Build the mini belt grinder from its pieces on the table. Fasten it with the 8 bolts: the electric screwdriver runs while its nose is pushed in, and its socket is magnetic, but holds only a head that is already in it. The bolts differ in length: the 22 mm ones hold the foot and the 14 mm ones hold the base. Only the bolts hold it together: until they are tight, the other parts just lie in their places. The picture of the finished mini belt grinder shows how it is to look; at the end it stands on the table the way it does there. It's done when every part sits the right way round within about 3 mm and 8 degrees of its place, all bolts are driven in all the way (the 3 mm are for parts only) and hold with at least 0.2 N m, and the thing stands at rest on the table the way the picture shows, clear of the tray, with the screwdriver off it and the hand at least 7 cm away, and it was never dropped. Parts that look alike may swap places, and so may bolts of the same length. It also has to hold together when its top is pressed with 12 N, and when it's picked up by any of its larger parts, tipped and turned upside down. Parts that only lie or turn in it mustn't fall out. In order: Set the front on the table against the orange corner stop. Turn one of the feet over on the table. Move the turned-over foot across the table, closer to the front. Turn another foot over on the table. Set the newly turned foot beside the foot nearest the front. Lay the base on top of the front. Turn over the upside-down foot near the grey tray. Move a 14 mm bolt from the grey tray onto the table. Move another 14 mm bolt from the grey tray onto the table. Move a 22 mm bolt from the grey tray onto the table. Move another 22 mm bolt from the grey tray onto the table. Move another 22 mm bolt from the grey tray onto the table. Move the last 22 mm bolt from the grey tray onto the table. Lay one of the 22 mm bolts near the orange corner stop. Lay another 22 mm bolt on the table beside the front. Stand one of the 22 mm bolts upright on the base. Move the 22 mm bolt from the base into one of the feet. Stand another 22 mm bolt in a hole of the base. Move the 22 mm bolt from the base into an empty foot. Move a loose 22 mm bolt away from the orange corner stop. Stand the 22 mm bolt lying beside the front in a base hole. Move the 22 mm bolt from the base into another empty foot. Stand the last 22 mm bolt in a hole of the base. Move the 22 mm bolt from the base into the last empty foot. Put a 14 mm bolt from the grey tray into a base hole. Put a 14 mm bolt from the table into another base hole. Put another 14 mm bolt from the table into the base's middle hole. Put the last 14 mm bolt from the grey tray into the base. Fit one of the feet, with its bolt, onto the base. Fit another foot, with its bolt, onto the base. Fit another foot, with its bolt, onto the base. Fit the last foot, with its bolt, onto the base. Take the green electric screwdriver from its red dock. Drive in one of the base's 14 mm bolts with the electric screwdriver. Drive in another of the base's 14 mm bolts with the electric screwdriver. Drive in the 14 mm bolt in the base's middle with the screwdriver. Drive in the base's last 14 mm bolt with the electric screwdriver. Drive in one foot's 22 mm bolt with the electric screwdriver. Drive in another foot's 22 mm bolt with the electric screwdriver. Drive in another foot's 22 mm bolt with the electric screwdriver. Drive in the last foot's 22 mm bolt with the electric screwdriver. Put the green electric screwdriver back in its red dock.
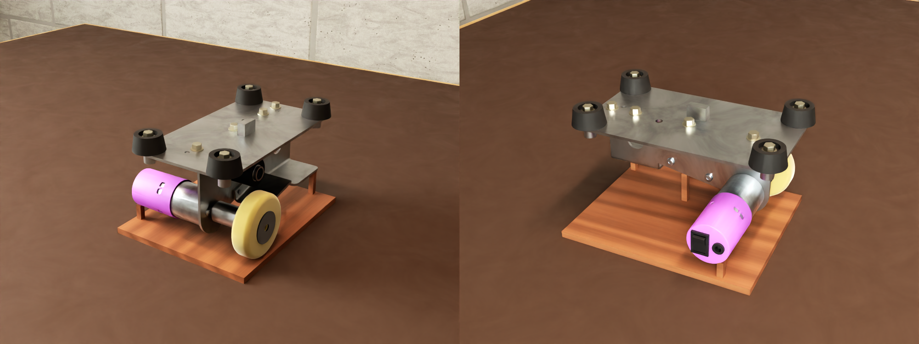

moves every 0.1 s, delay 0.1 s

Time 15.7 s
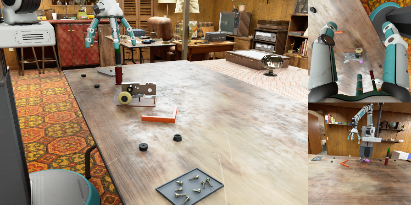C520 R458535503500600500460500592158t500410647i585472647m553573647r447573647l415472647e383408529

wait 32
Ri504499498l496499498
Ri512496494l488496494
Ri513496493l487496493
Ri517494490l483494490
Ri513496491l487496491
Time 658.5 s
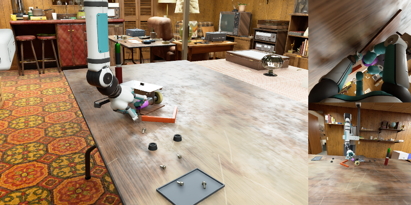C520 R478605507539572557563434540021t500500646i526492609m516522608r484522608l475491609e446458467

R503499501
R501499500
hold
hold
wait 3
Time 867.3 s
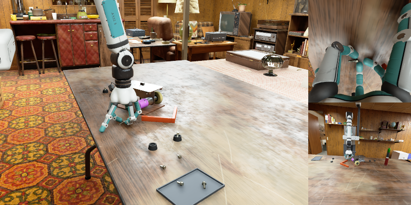C520 R471610490500600500595500470020t500482632i613463629m511514633r489515633l387464629e440452470

R502484491
R506484485
R508485480
R508486479
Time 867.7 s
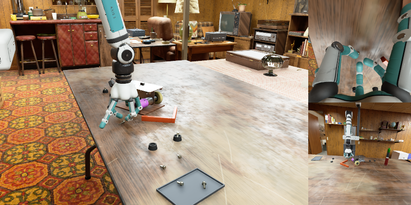C520 R472605486500600500595500470020t500482632i613463629m511514633r489515633l387464629e439447467

R507488481
R505491484
R503495490
hold
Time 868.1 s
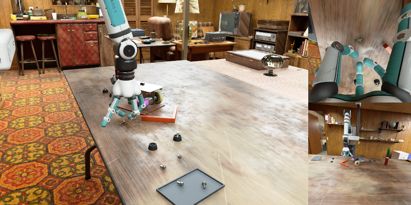C520 R475600479500600500595500470020t500482632i613463629m511514633r489515633l387464629e439443461

R500499499
hold
hold
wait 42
R498501501
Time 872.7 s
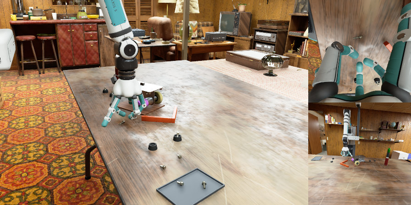C520 R476599478500600500595500470020t500482632i613463629m511514633r489515633l387464629e439443460

R495503506
R492507512500499500500
R491510517
R490512520
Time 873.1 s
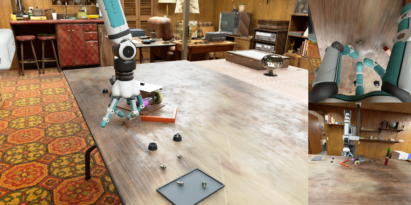C520 R473602482500600500595500470020t500482632i613463629m511514633r489515633l387464629e439444462

R490512519500499500500
R493512515
R496512508
R498511502
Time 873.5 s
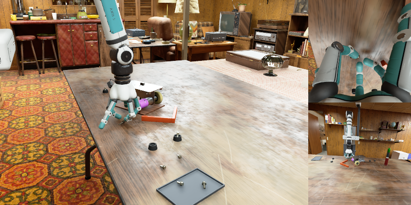C520 R470608489500600499596500471020t500482632i613463629m511514633r489515633l387464629e439449469

R499507499
R500503499
hold
hold
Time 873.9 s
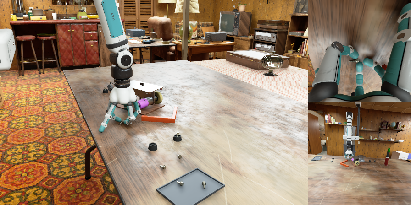C520 R470611490500600500596500471020t500482632i613463629m511514633r489515633l387464629e440452470

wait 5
R500500499
hold
hold
R499500499t500501500m499499500r501499500
Rt500505500m497496500r503496500
hold
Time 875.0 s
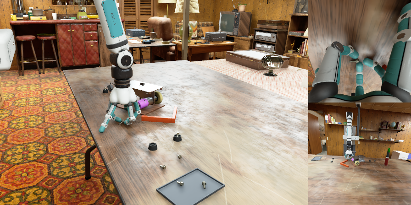C520 R470611490500600500596500471020t500482632i613463629m511514633r489514633l387464629e440452471

Rt500505500m497496500r503496500
Rt500505500m497496500r503496500
Rt500505500m497496500r503496500
Rt500499500m497496500r500501500
